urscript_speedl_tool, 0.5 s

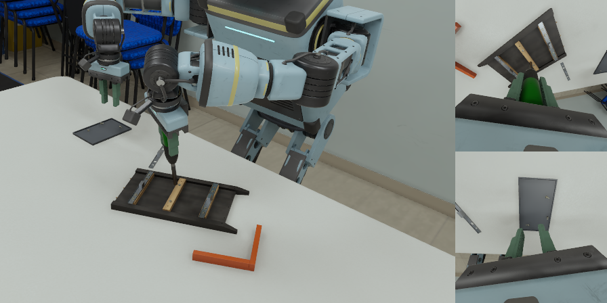R -302 599 1294, 0 100 0, -92 0 39, 30. L -89 526 924, 6 96 27, -53 -20 82, 31. Base. Camera 1461, 4 50 87, 100 -8 0

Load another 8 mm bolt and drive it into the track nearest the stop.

speedl(in_tool([0.000, 0.000, 0.000, 0.00, 0.00, 0.00]), a=5) # right
rq_move(187) # right
speedl(in_tool([0.013, -0.009, -0.009, 0.37, 0.34, 0.00]), a=5) # left
rq_move(255) # left
set_base([0.000, 0.000, 0.000])
